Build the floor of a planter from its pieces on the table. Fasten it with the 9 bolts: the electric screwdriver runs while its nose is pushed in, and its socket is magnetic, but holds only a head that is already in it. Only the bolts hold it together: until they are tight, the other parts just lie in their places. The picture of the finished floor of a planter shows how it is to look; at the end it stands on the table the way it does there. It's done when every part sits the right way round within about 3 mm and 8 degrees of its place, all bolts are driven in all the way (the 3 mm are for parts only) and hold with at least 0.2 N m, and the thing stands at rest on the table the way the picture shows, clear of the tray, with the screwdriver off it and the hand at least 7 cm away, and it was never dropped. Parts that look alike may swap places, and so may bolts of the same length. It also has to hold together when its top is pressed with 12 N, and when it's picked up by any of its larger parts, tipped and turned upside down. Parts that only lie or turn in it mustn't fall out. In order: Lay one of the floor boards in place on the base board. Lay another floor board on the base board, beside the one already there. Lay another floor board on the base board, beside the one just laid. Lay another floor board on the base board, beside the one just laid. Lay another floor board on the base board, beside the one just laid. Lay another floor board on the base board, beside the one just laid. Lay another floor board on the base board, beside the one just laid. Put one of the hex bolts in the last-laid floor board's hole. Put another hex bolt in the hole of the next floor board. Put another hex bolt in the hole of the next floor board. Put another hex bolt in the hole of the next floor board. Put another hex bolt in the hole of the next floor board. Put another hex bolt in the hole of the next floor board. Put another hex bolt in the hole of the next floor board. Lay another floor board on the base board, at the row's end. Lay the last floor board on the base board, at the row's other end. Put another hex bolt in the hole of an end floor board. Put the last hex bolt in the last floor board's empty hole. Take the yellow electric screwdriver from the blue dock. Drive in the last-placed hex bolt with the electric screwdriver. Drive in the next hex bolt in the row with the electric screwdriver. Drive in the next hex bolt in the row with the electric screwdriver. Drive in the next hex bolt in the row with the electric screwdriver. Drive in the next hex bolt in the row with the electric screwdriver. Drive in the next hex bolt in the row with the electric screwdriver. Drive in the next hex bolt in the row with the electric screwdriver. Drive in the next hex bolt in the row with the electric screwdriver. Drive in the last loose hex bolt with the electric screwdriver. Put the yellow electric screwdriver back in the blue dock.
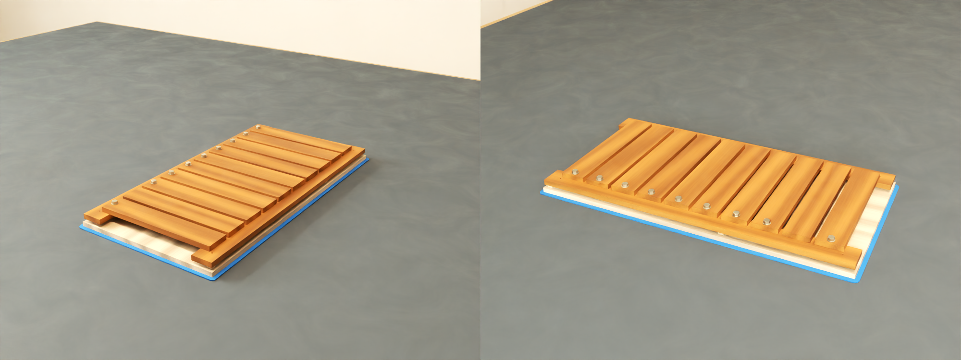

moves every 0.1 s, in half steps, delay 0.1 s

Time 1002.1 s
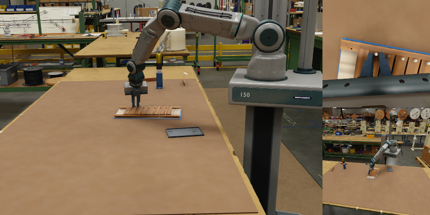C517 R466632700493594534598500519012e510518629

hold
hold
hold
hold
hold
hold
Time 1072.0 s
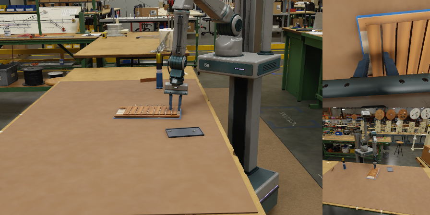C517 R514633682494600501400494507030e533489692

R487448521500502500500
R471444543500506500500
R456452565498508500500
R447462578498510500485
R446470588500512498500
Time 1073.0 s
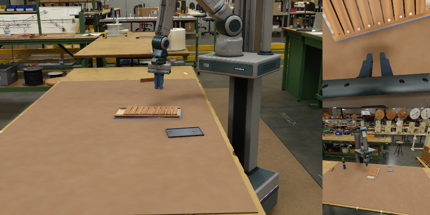C517 R494613716495600501403495525015e524473728

R458474597500520500500
R458474599500520500500
R462474600498520500500
R466474601499522498500
R470476602500524498500
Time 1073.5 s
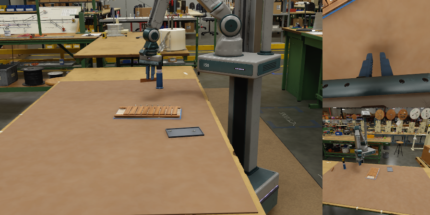C517 R483606742496600501410496543015e524469751

R470478602500524500500
R472482602500524500500
R475482605498524500500
R479484604499524498500
R484484603500524498500
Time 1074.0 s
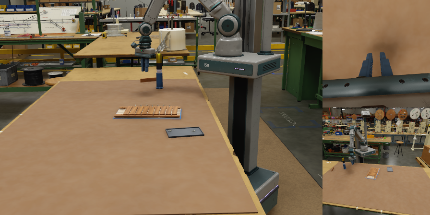C517 R475601769497600501421497561015e526469768

R486488602500524500500
R486490603500524500500
R489492606498524500500
R493492607498524500500
R499494607500524500500
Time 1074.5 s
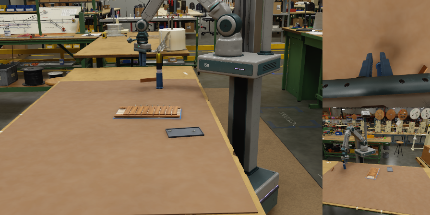C517 R472598796498600500436499577015e529472782

R503494608500522500500
R505496608500520500500
R507498611500520500500
R507504607500520500500
R510514603498518500500
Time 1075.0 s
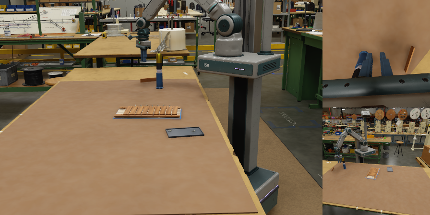C517 R472597825499600500453499588015e531477795

R513530602498516500500
R515544602500514500500
R517554592500512500500
R517560584500508500500
R517566576502504500500
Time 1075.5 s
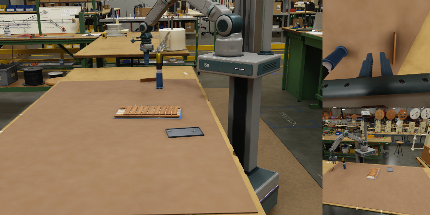C517 R476607851500600499465501594015e531491809

R515568567502504500500
R512560554
R511550542
R508536529
R503522515
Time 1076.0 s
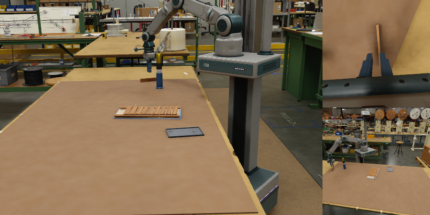C517 R479621865500600499467501594015e531508819

R501510506500502500500
hold
R500502500
hold
hold
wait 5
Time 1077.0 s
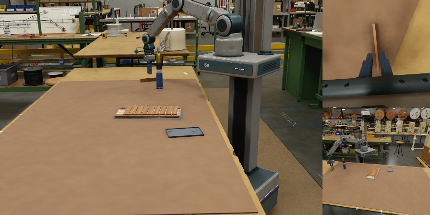C517 R479625867500600499467501595015e531512821

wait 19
R500510500
R500526502
R500538502
R500540500
R499532498
R498524500
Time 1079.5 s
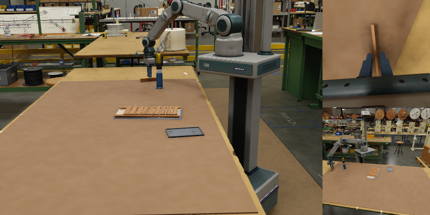C517 R479632868500600499467501595015e530517822

R499512504
R501506504
R499500506
R496500507
R496500507
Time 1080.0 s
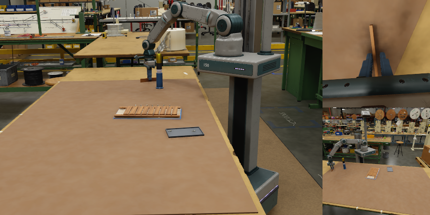C517 R479635868500600499467501595015e529520822

R498500508500500500504
R498500508
R499500506500500500507
R499502504
R500502502500500500509
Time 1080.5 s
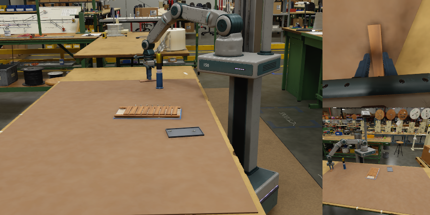C517 R478635870500600499467501595026e529522823

R500504502
R500504502502500500507
R500506502
R500506500
R500506500
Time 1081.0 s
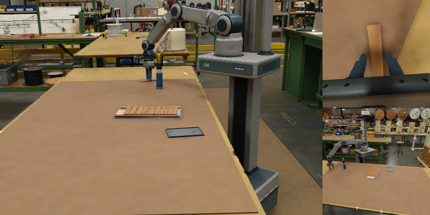C517 R478636871500600500467500595042e529524823

R500504500
R498504500
hold
R500502498
hold
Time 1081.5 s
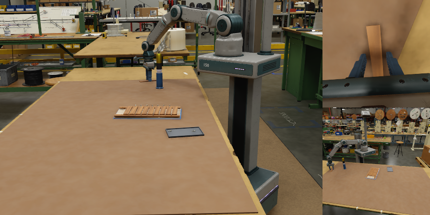C517 R478637871500600500467500595042e529525823

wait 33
R500500500500500500489
hold
hold
hold
R500500500500500500494
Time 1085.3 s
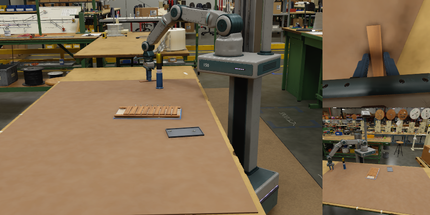C517 R478638871500600500467500595031e529525823

hold
R500500500500500500495
hold
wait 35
R500498498
R500484498
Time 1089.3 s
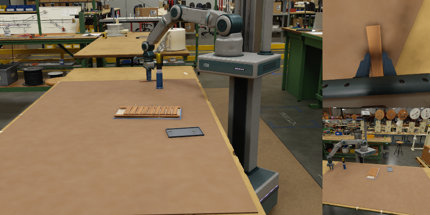C517 R478638871500600500467500595024e529525823

R500464498
R489444485500498500500e507456496
R477436466498496500500
R461452441498492500500
R449476420498488500500
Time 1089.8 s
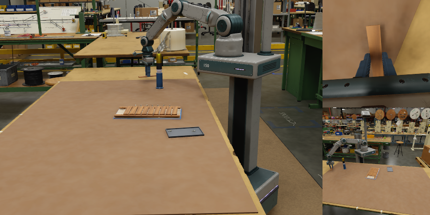C517 R476628867499600500466500594024e529516821

R442496408500486500500
R440502406500486500500
R445502405498484500500
R451502404498484500500
R453500403498482500500
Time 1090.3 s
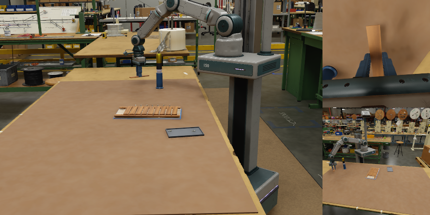C517 R462625844500600499455501589024e521511810

R453496403498480500500
R456496401500478500500
R461496398500478500500
R465498395498478500500
R467498396499478498500
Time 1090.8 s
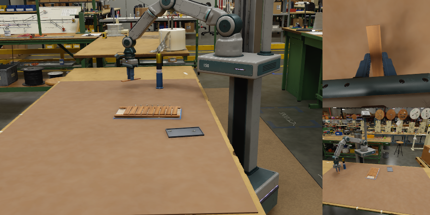C517 R450625818500600498439502579024e513508797

R469500396499476498500
R469502396498476500500
R476502395500476500500
R480502394500474500500
R482500393498474500500
